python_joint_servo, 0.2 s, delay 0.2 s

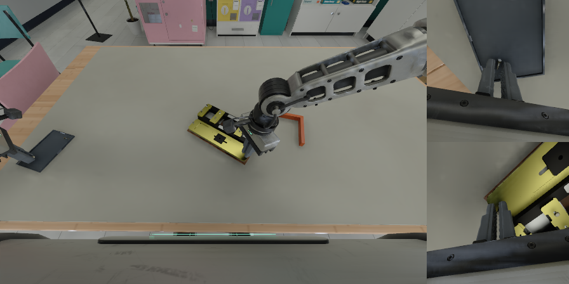R joints 103 32 -127 117 -90 53 146, 348 -106 43, -4 9 -99, 91 42 0, 6. L joints 50 86 -73 75 -89 65 -55, 342 607 17, 2 6 -100, -69 -73 -6, 11. Torso joints 365. Base. Head 0 57. Camera 110 0 464, 55 0 -84, 0 -100 0
right.servo_j([1.790, 0.550, -2.218, 2.042, -1.577, 0.928, 2.554])
right.gripper.move(0.006)
left.servo_j([0.864, 1.507, -1.277, 1.309, -1.557, 1.129, -0.953])
left.gripper.move(0.011)
torso.move(0.365)
base.move(0.000, 0.000, 0.000)
head.move(0.000, 0.994)

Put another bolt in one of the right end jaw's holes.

right.gripper.move(0.000)
left.servo_j([0.861, 1.487, -1.271, 1.232, -1.486, 1.162, -1.038])
